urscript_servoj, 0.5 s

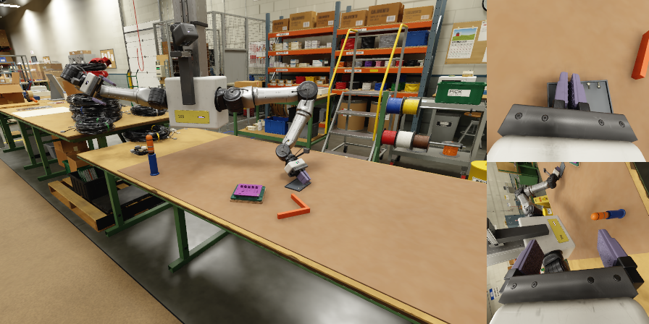R joints 125 78 -105 114 -21 78 6, 365 -280 425, -20 84 -50, 44 -38 -82, 92. L joints 53 104 -111 123 -9 -63 -44, 237 640 25, 46 68 -57, 83 -55 1, 6. Torso joints 263. Base. Camera 1393 707 537, -89 -29 -35, -30 96 -2
servoj([2.1876, 1.3549, -1.8264, 1.9961, -0.3651, 1.3546, 0.1005]) # right
rq_move(5) # right
servoj([0.9189, 1.8131, -1.9443, 2.1470, -0.1582, -1.1036, -0.7674]) # left
rq_move(239) # left
set_torso([0.263])
set_base([0.000, 0.000, 0.0000])

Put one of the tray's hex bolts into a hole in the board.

servoj([2.1934, 1.3507, -1.8226, 1.9896, -0.3610, 1.3598, 0.1069]) # right
servoj([0.9228, 1.9274, -1.8174, 2.2602, -0.0439, -1.0925, -0.9086]) # left
rq_move(255) # left
set_torso([0.259])
